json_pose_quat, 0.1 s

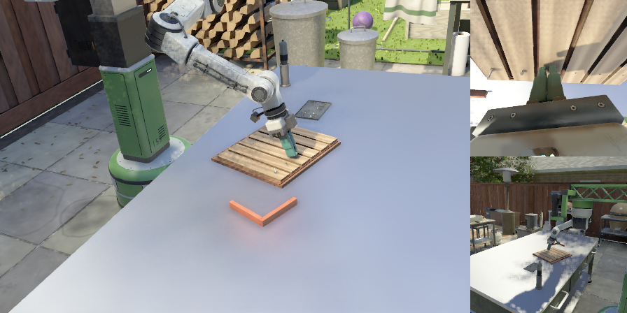R 745 -296 802, 34 -3 -94, 0 100 -4, 6. Base. Camera 1254 -1514 1559, -44 75 -50, 89 45 -10
{"arm": {"position": [0.745, -0.296, 0.802], "rotation": [0.172, -0.004, 0.985, -0.018], "gripper": 0.006}, "base": [0.000, 0.000, 0.000]}

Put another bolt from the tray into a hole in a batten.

{"arm": {"position": [0.744, -0.296, 0.799], "gripper": 0.004}}
